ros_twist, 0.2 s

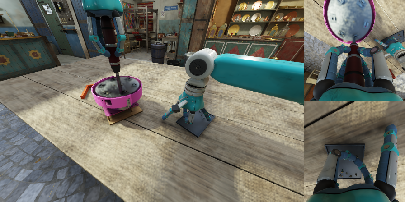R 453 -86 21, 0 0 -100, 100 7 0, 0, tips 0 -5 111, 86 0 117, 0 6 111, -88 0 115. L 453 156 258, -3 -1 -100, 90 -44 -2, 23, tips 0 18 122, 20 0 122, 0 -18 122, -17 0 123. Base. Head 7 37. Camera 162 11 316, 80 10 -60, 13 -99 0

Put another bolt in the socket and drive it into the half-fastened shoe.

right_twist: {linear: {x: 0.000, y: 0.000, z: 0.000}, angular: {x: 0.00, y: 0.00, z: 0.00}}
right_gripper: {position: 0.000}
right_thumb: {thumb_x: 0.000, thumb_y: 0.000, thumb_z: -0.005}
right_index: {index_x: 0.005, index_y: 0.000, index_z: -0.001}
right_middle: {middle_x: 0.000, middle_y: -0.005, middle_z: -0.005}
right_ring: {ring_x: 0.008, ring_y: 0.000, ring_z: 0.002}
left_twist: {linear: {x: 0.000, y: 0.000, z: 0.000}, angular: {x: 0.00, y: 0.00, z: 0.00}}
left_gripper: {position: 0.008}
left_thumb: {thumb_x: 0.000, thumb_y: 0.000, thumb_z: 0.000}
left_index: {index_x: -0.001, index_y: 0.000, index_z: 0.000}
left_middle: {middle_x: 0.000, middle_y: 0.005, middle_z: -0.005}
left_ring: {ring_x: -0.001, ring_y: 0.000, ring_z: -0.005}
cmd_vel: {linear: {x: 0.000, y: 0.000}, angular: {z: 0.00}}
head: {pan: 0.00, tilt: 0.00}
